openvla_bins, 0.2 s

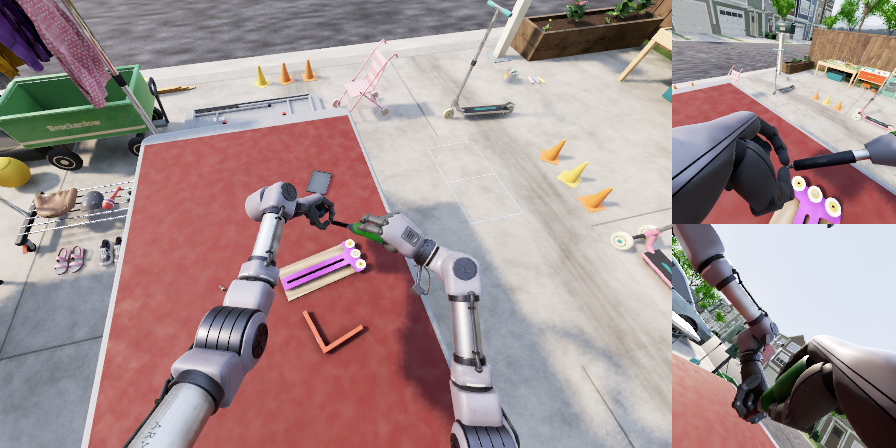R 76 17 699, -63 -15 76, -53 -63 -57, 23, tips 15 25 125, 22 64 126, 5 63 125, -12 43 55, -28 40 51. L -17 -5 825, 58 63 51, -30 76 -58, 0, tips 15 -36 108, 21 -53 110, 5 -44 65, -12 -42 57, -27 -39 53. Base. Head 0 58. Camera 1627, 0 -53 -85

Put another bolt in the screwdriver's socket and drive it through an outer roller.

128 128 128 128 128 128 23 128 127 129 128 128 128 128 128 128 128 128 128 128 128 128 128 128 128 128 128 128 16 128 134 128 129 122 128 128 128 131 128 129 131 128 129 130 128 128 128 128 128
